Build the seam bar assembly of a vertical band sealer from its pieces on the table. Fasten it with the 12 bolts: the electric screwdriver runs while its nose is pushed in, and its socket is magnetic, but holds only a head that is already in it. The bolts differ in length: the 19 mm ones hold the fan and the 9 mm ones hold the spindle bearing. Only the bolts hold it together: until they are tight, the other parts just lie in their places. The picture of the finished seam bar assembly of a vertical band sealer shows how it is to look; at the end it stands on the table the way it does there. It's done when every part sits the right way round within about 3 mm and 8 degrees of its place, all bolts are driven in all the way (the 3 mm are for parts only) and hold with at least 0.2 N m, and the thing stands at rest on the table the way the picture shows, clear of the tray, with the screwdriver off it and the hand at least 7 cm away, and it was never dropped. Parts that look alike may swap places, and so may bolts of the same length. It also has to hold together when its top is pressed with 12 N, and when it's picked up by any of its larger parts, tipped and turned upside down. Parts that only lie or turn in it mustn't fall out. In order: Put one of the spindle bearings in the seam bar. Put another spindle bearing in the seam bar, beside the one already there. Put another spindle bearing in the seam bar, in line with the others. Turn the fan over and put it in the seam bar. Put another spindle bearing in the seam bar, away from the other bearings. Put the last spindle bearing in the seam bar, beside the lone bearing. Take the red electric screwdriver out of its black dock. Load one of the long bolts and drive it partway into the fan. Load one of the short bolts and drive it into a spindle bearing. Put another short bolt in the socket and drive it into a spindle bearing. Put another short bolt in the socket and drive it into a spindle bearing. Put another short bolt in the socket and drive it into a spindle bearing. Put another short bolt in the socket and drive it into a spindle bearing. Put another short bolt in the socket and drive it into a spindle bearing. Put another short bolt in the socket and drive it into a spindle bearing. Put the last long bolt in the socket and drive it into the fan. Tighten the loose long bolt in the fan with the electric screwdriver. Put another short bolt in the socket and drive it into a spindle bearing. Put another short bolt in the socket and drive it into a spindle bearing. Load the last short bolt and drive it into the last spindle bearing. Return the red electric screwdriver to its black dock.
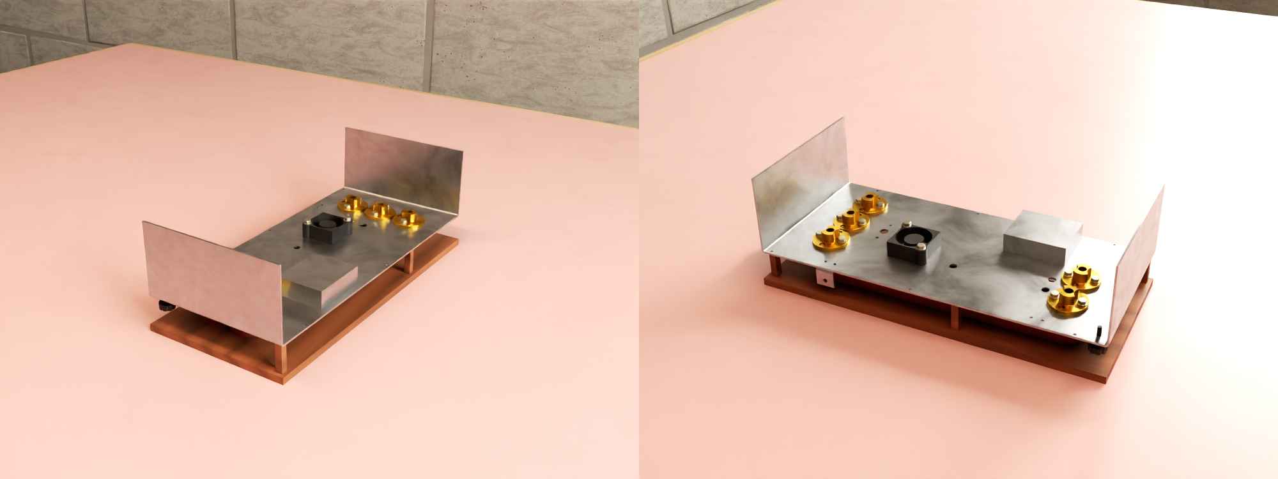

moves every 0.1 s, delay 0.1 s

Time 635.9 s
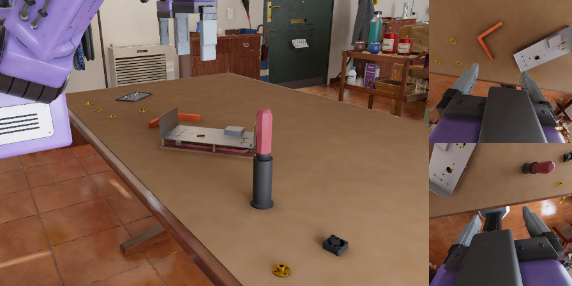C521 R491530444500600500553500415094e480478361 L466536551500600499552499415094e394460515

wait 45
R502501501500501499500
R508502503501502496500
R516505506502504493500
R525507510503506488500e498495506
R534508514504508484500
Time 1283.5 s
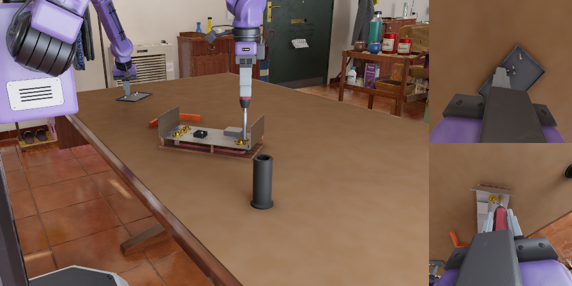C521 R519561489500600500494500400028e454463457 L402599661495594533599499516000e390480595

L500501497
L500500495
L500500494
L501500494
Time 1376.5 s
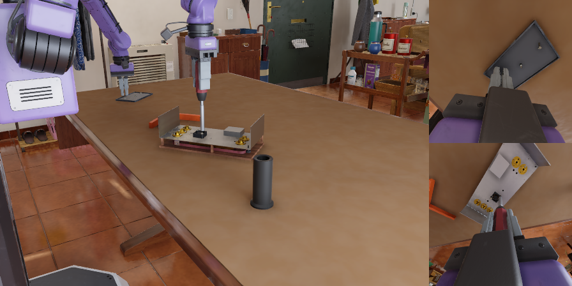C521 R491558501500600500545501411028e439455455 L402597650500600503598499520007e376479600

R500498500
hold
hold
hold
hold
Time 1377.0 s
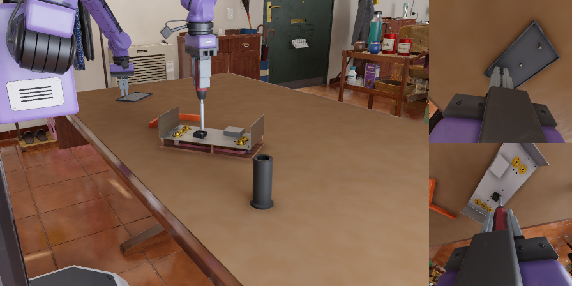C521 R491557501499600500545501411028e439455455 L402597650500600503598499520007e376479600

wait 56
L500502500500499500500
L500505500500498500500
L500507500
L499507500
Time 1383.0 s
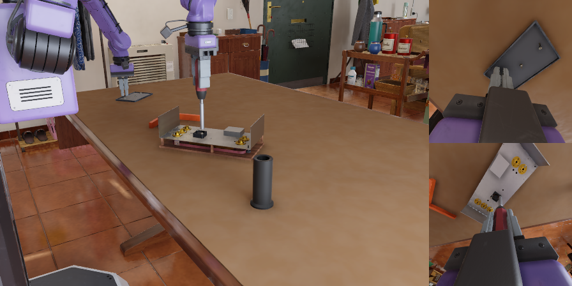C521 R491558501499600500545501411028e439455455 L402598650500600503598500521007e377480601

L499507500500499500500
L499506500
L500505500
L500504500
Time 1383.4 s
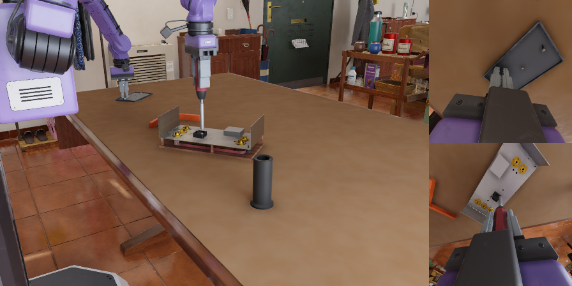C521 R491558501499600500545501411028e439455455 L402600650500600502597500522007e377481602

L500503500
L500503499
L500500500
hold
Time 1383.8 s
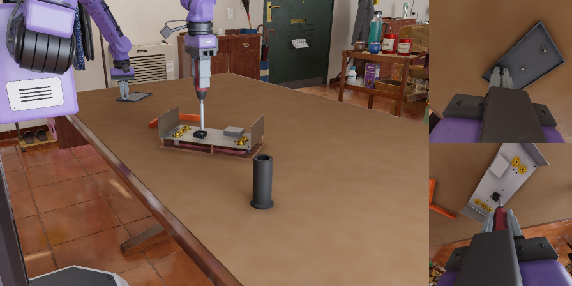C521 R491557501499600500545501411028e439455455 L402601651500600503597499522007e378481602

hold
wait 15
L499500500500500500503
L499500500500500500503
L499500500500500500492
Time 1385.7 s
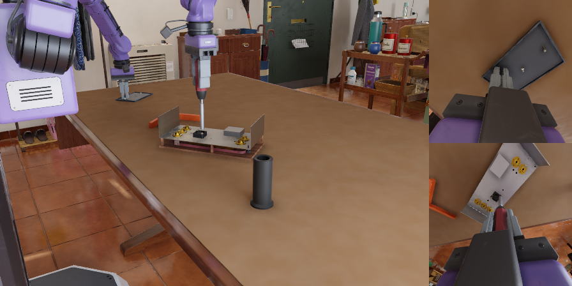C521 R491558501499600500545501411028e439455455 L402601651500600502597500522009e378481602

hold
hold
hold
hold
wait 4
